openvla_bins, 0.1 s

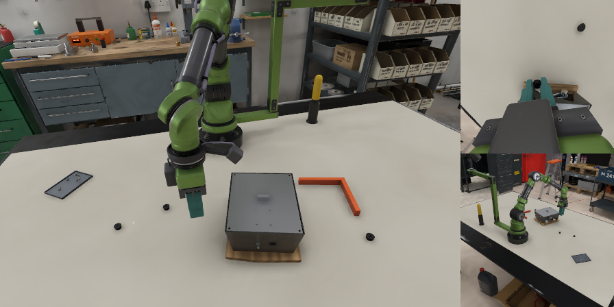R -73 114 535, 4 83 55, -19 -54 82, 16. Camera 505, -4 -83 -56

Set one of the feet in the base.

141 128 119 127 120 123 32
